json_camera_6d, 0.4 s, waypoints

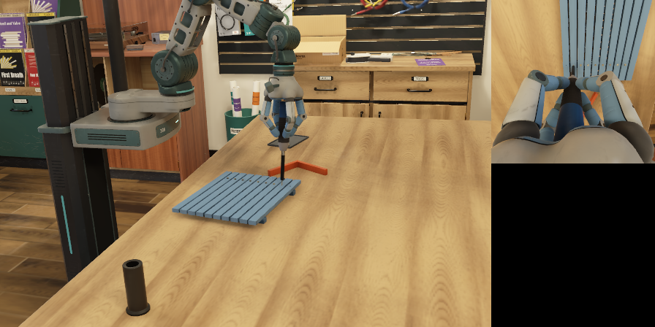R 107 -90 1670, 0 98 22, -31 -20 93, 24, tips 0 -22 155, 20 0 155, 0 21 155, -21 0 155. Base. Camera 1400, -5 -94 -32
{"arm": {"position": [0.107, -0.090, 1.670], "rotation": [-0.952, 0.070, -0.297, -0.305, -0.205, 0.930], "gripper": 0.024, "thumb": [0.000, -0.022, 0.155], "index": [0.020, 0.000, 0.155], "middle": [0.000, 0.021, 0.155], "ring": [-0.021, 0.000, 0.155]}, "base": [0.000, 0.000, 0.000]}

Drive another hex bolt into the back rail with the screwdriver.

{"arm": {"position": [0.099, -0.084, 1.653], "rotation": [-0.950, 0.144, -0.278, -0.308, -0.278, 0.910], "gripper": 0.009, "thumb": [-0.001, -0.004, 0.145], "index": [-0.007, 0.002, 0.139], "middle": [-0.005, -0.012, 0.132], "ring": [0.013, 0.002, 0.131]}, "base": [0.000, 0.000, 0.000]}
